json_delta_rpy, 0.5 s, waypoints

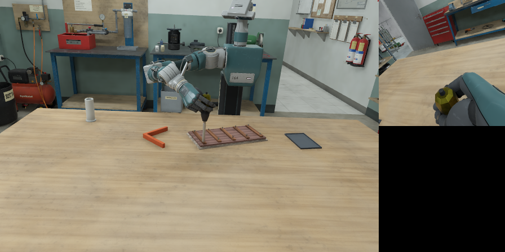R 628 -194 172, -2 84 -54, 100 0 -3, 0, tips 14 39 121, 22 49 123, 5 50 123, -10 44 55, -22 42 51. Base. Camera 1684 -306 527, -92 2 -38, 1 100 4

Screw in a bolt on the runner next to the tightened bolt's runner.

{"arm": {"position": {"x": 0.6, "y": 3.8, "z": 2.2}, "rotation": {"roll": -0.9, "pitch": 0.2, "yaw": 0.0}, "thumb": {"thumb_x": 0.3, "thumb_y": 31.2, "thumb_z": -15.0}, "index": {"index_x": -3.8, "index_y": -17.0, "index_z": -8.9}, "middle": {"middle_x": 0.3, "middle_y": -9.9, "middle_z": -5.5}, "ring": {"ring_x": 0.0, "ring_y": -1.3, "ring_z": 1.4}, "little": {"little_x": 0.7, "little_y": -0.7, "little_z": 0.3}}}
